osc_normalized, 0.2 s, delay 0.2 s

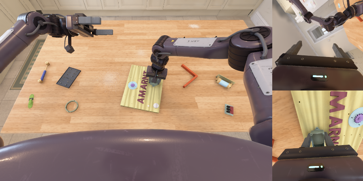R 529 -114 30, -1 0 -100, 20 98 0, 44. L 552 121 386, -13 -99 9, 59 -15 -79, 110. Base. Head 0 62. Camera 121 2 687, 47 0 -89, 0 -100 0

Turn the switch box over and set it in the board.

[0.000, 0.000, 0.000, 0.000, 0.000, 0.000, -0.06, 0.000, 0.000, 0.000, 0.000, 0.000, 0.000, -0.99, 0.000, 0.000, 0.000, 0.000, 0.000]
